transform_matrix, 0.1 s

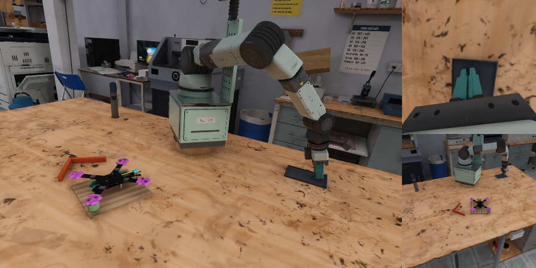R -390 357 783, -30 1 -96, 51 84 -15, 6. Camera 286 953 1220, -29 -88 -37, -96 29 7
matrix: -0.805 0.515 -0.295 -0.390 0.536 0.844 0.011 0.357 0.255 -0.150 -0.955 0.783; gripper: 0.006

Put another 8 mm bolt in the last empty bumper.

matrix: -0.801 0.528 -0.282 -0.386 0.547 0.837 0.012 0.354 0.243 -0.145 -0.959 0.801; gripper: 0.000
